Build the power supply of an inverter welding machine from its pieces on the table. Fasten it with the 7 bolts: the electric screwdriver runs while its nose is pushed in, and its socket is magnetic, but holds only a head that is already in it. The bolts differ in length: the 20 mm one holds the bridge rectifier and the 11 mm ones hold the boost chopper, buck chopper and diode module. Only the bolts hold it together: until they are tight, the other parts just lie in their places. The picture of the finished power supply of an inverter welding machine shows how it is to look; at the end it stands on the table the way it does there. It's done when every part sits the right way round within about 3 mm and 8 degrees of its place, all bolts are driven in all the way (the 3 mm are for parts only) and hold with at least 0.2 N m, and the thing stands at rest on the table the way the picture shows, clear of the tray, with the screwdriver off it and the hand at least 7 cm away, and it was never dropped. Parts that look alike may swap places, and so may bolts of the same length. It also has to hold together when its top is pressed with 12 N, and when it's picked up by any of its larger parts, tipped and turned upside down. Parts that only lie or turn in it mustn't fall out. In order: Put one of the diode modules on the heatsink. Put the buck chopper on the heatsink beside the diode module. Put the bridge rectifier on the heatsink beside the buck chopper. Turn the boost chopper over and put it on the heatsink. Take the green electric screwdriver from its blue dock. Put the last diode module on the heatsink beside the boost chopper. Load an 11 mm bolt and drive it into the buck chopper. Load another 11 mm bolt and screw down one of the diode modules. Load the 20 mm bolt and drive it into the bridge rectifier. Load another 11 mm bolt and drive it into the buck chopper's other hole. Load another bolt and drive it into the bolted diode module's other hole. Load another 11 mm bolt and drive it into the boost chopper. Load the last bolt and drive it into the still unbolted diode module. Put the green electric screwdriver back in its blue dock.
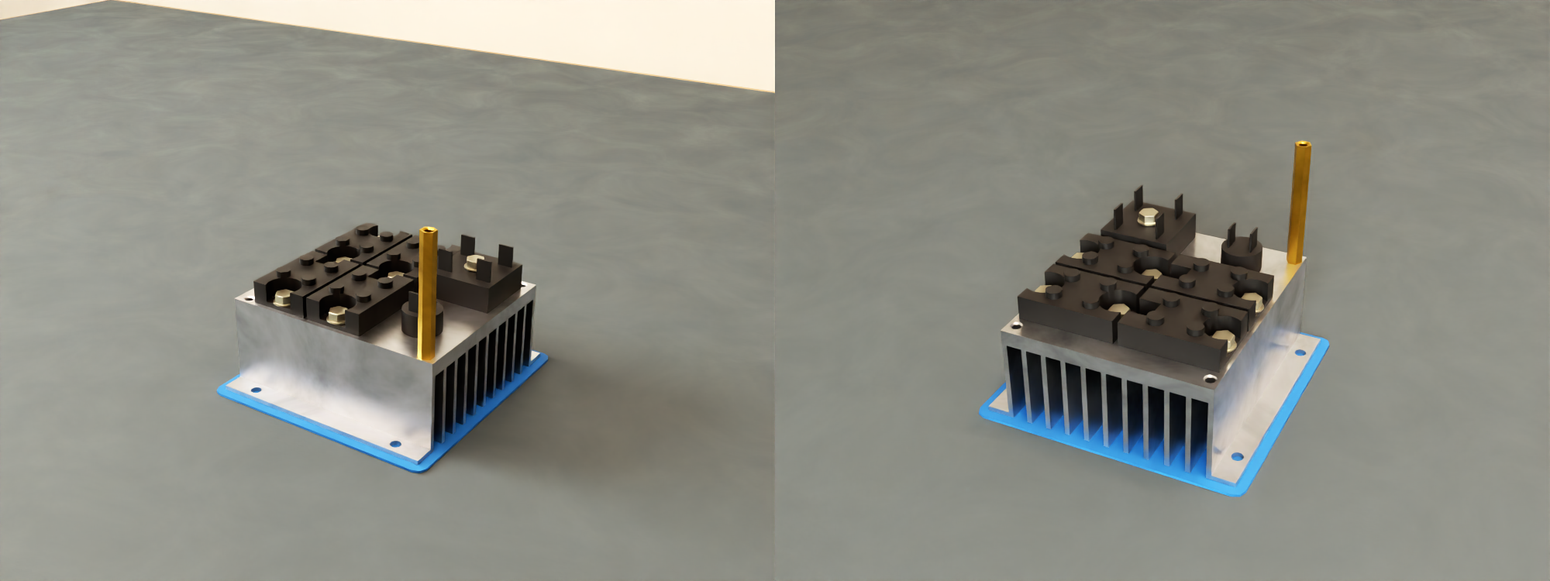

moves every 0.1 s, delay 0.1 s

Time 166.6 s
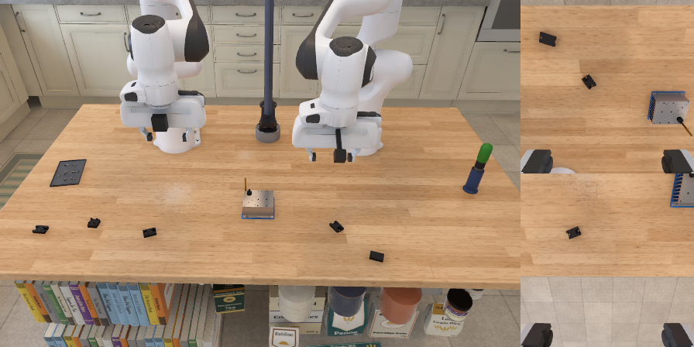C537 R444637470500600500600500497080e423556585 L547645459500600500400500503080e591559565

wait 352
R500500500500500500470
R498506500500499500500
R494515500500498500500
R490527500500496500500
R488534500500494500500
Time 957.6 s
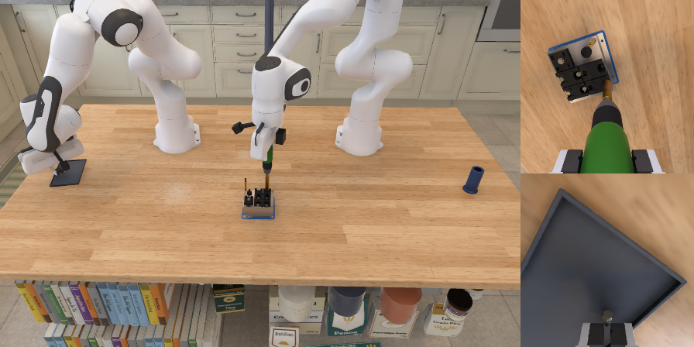C537 R325717542500600499428500431013e398579541 L507675507500600500533500594034e584559569

L501504501
L501504501
L501504500
L501504500
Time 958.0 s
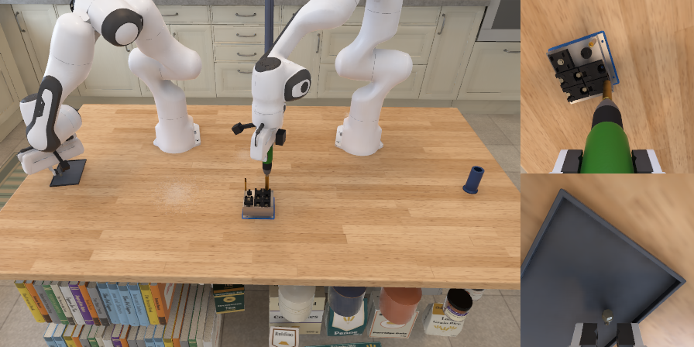C537 R325716542500600499428500431014e398579541 L507675507500600500533500594034e584559569

hold
L501505500
hold
hold
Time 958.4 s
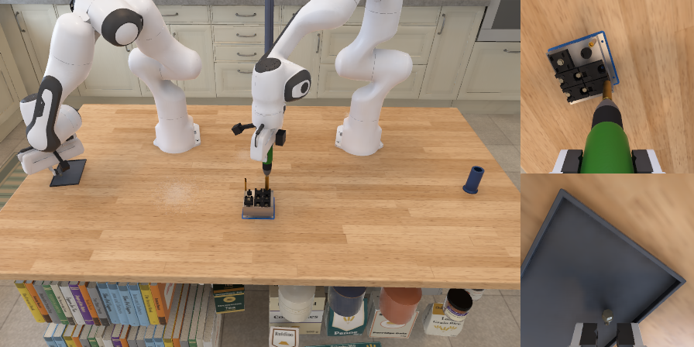C537 R325716542500600499428500431014e398579541 L507676507500600500533500594034e584559569

L501504501
hold
hold
hold
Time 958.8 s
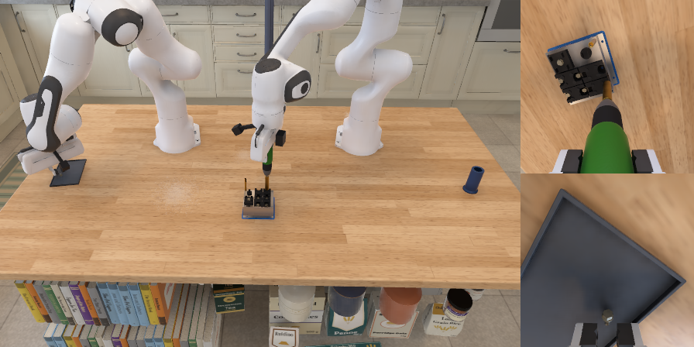C537 R325716542500600499428500431014e398579541 L507676507500600500533500594034e584559569

hold
L500504501
hold
hold
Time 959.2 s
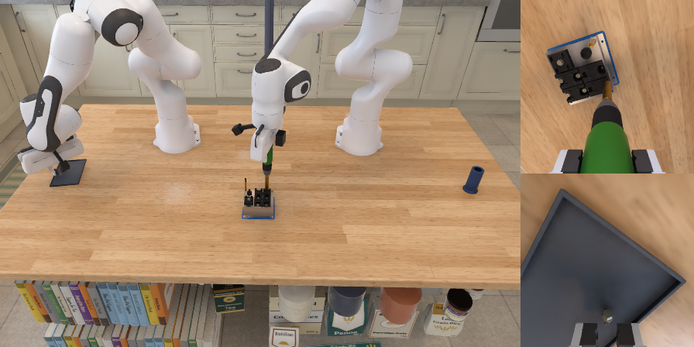C537 R325716542500600499428500431014e398579541 L507676507500600500533500594034e584559569

L501504501
L501505500
hold
hold
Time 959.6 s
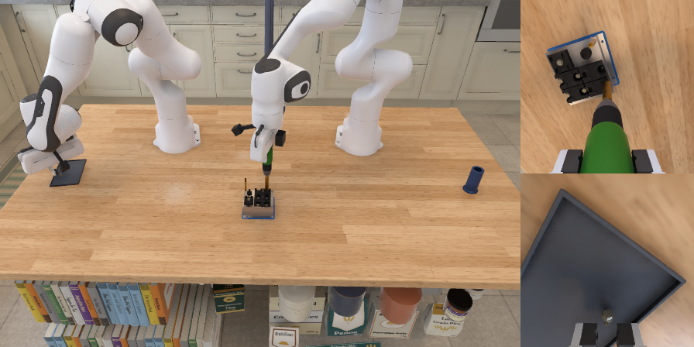C537 R325716542500600499428500431014e398579541 L507676507500600500533500594034e583559568

hold
L500504501
hold
hold
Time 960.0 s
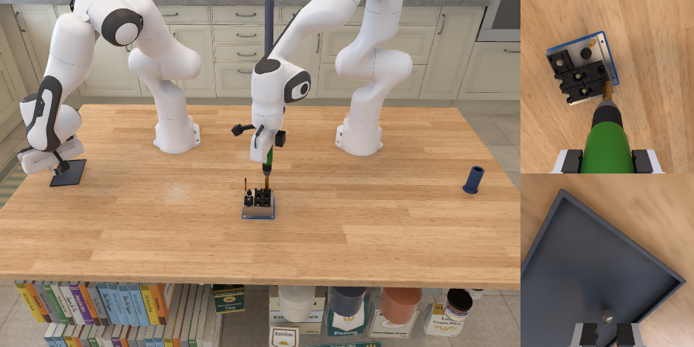C537 R325716542500600499428500431014e398579541 L507676507500600500533500594034e583559568

hold
hold
hold
hold
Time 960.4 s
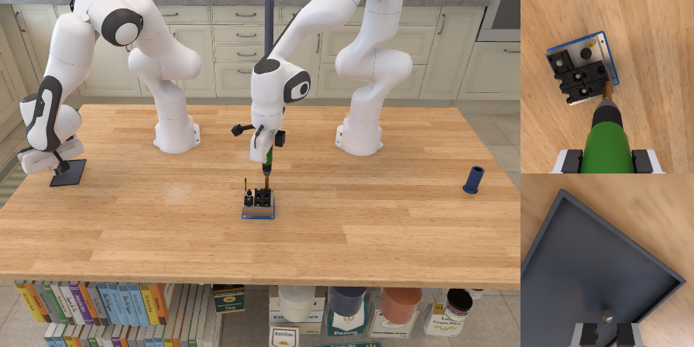C537 R325716542500600499428500431014e398579541 L507676507500600500533500595034e583559568

hold
hold
hold
hold
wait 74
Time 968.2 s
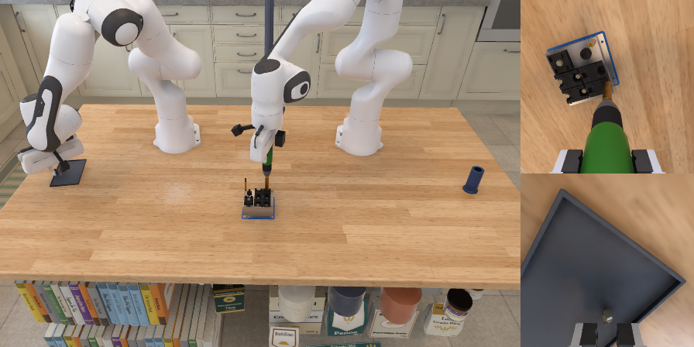C537 R325716542500600499428500431014e398579541 L507676507500600500533500594034e583559568

hold
hold
hold
hold
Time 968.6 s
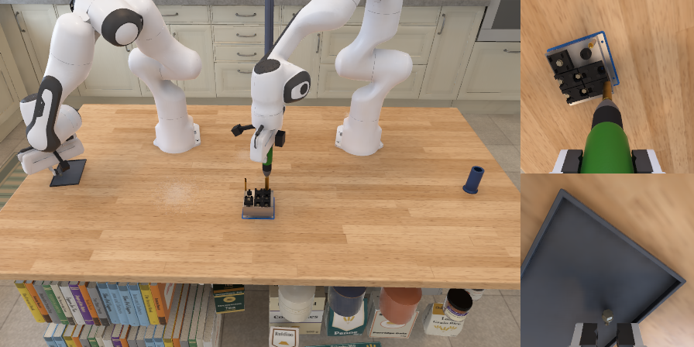C537 R325716542500600499428500431014e398579541 L507676507500600500533500594034e583559568

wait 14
R501501499500501500500 L501501500
R502502498500504500500 L502495499
R503504497500505500500 L500488499
R502505497500504500500 L496481498499499499500
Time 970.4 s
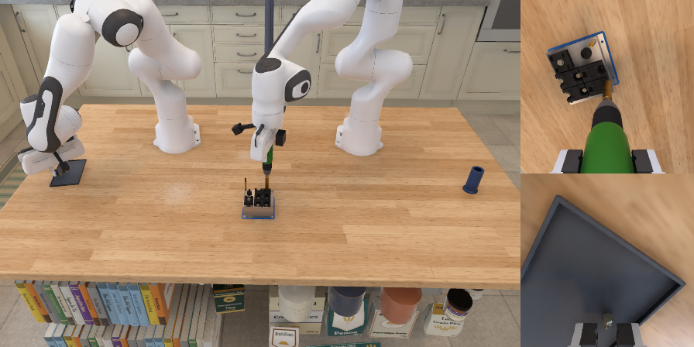C537 R325717541500600499425500434014e398579540 L508674506500600501533499594034e584559570

R501504498500503500500 L487473496499497499500
R500503499500501500494 L479470494500495500500
R499502499 L471467492500493500500
R499501500500500500500 L465465490500492500500
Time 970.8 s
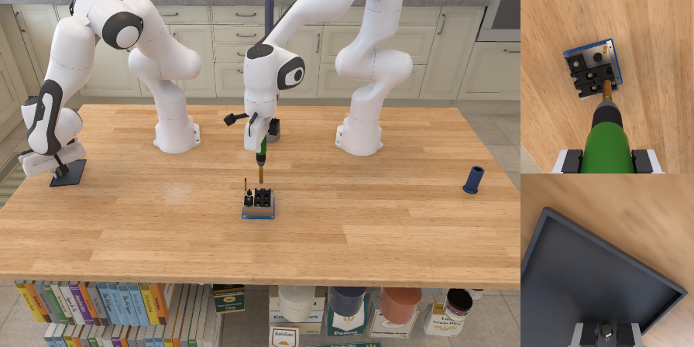C537 R325719540500600499423500436009e398580539 L499662504501600500526500596034e583559571

L461466487500492500500
L459470484500492500500
R501500500500500500497 L456473482500491500500
R502499501 L454473483500491501500
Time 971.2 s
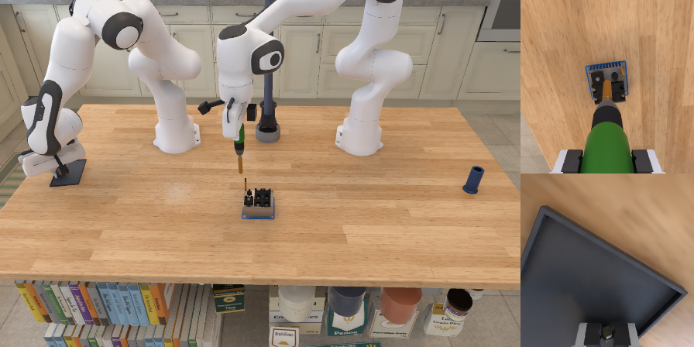C537 R325719540500600499423500436009e398580539 L484651499501600500516500599034e580561564

R503499503 L455474483500491501500
R504499504 L457477484500491501500
R504501504 L461484486500491500500
R503502503500500500505 L467491490499493500500
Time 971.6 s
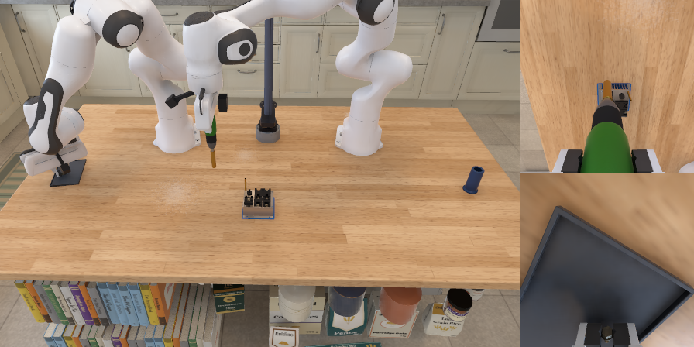C537 R327718542500600499423500436009e398579540 L464640492501600501500499600034e568573549

R502502502 L476498494499495501500
L486504498
L494505499
L498503500500500500500
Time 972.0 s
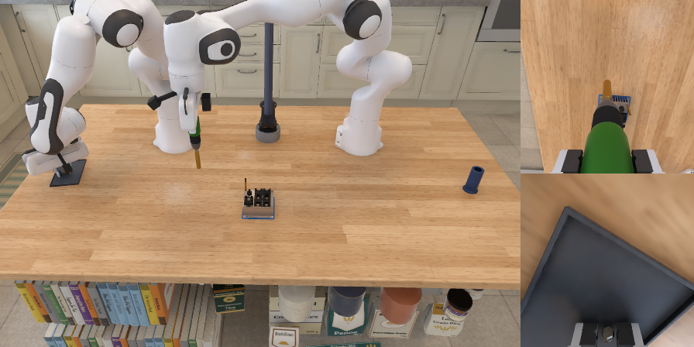C537 R328719542500600499423500436014e398579540 L457641490500600500495500600034e563577546

hold
hold
R499500501
R498500503
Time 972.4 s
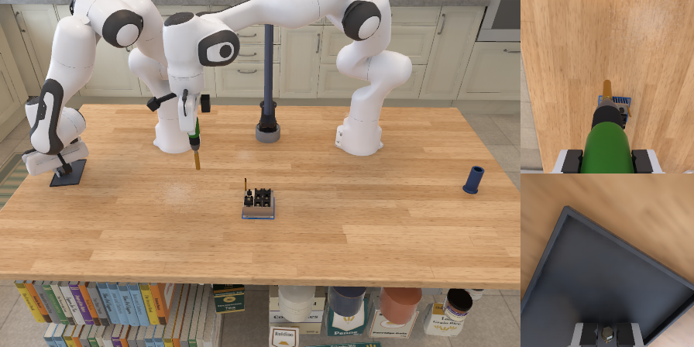C537 R327719542500600499423500436014e398579540 L457641490500600500495500600034e563578546

R497500505
R496500505
R495501504
R496501504
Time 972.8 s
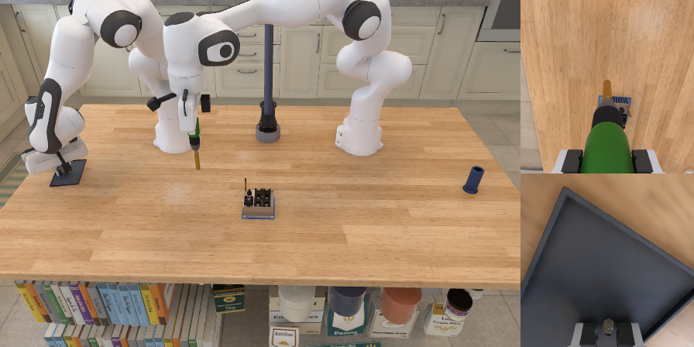C537 R326719544500600499423500436014e397580540 L457641490500600500495500600034e563578546

R497501503
R498500502
hold
hold
